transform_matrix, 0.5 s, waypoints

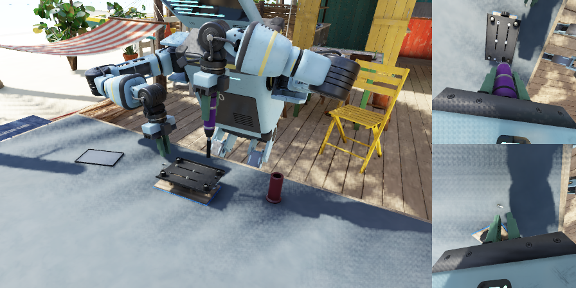R 404 -89 54, -2 18 -98, -98 19 6, 14. L 456 117 266, 0 -5 -100, -100 1 0, 33. Base. Camera 1107 476 566, -78 -40 -47, -47 88 4
right matrix: -0.198 -0.980 -0.020 0.404 -0.965 0.191 0.182 -0.089 -0.175 0.056 -0.983 0.054; gripper: 0.014
left matrix: -0.011 -1.000 -0.002 0.456 -0.999 0.011 -0.048 0.117 0.048 0.002 -0.999 0.266; gripper: 0.033
base: 0.000 0.000 0.000

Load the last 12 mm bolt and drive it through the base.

right matrix: 0.456 -0.890 -0.026 0.403 -0.888 -0.457 0.062 -0.086 -0.067 -0.005 -0.998 0.054
left matrix: -0.011 -1.000 -0.002 0.456 -0.999 0.011 -0.049 0.117 0.049 0.002 -0.999 0.267; gripper: 0.000
